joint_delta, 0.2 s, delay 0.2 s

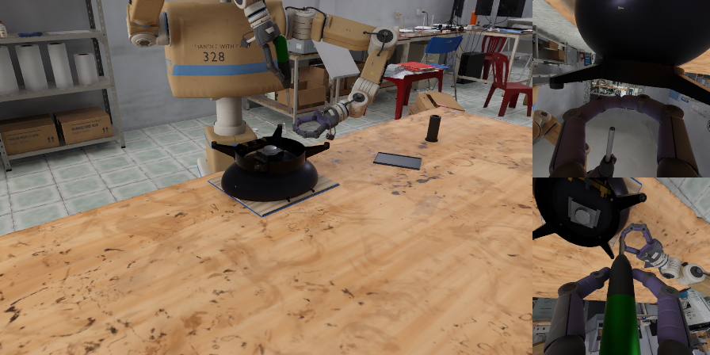R joints 128 -5 -95 89 -59 19 63, 373 95 312, 22 38 -90, -70 70 13, 26, tips 0 -22 146, 0 21 146. L joints 77 59 -121 105 12 29 -21, 376 135 130, 18 -95 -25, 96 22 -17, 0, tips 0 7 130, 0 -6 131. Torso joints 461. Base. Camera 1480 -286 542, -86 25 -43, 28 96 0

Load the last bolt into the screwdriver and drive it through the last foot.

R501500501500500501500485t500528487i500461479 L478494504507546512403500t500497498i500505497 B500500500
